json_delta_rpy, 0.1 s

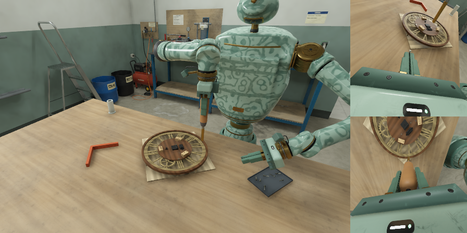R 501 -64 258, -1 0 -100, -97 -23 0, 35. L 506 116 88, 30 -83 -47, -93 -37 7, 2. Base. Camera 1099 160 578, -75 -45 -49, -51 86 -1

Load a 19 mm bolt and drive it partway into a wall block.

{"right": {"position": {"x": 4.9, "y": 20.3, "z": 4.8}, "rotation": {"roll": 0.0, "pitch": 0.0, "yaw": 1.8}, "grip": 0.22}, "left": {"position": {"x": 4.6, "y": -9.4, "z": 2.9}, "rotation": {"roll": -4.4, "pitch": -2.7, "yaw": -0.1}, "grip": 0.00}}
